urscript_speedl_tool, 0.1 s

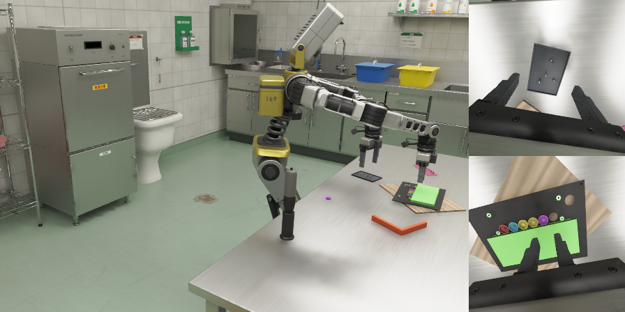R 786 613 1613, 1 100 0, 51 -1 86, 27. L 625 612 1803, -1 100 0, 77 1 64, 94. Base. Camera 1443, 1 31 95, 100 -2 0

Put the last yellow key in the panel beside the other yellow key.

speedl(in_tool([-0.001, -0.022, 0.002, 0.00, 0.00, 0.00]), a=5) # right
rq_move(193) # right
speedl(in_tool([-0.009, -0.010, 0.000, 0.00, 0.01, 0.09]), a=5) # left
rq_move(37) # left
set_base([0.015, 0.000, -0.07])
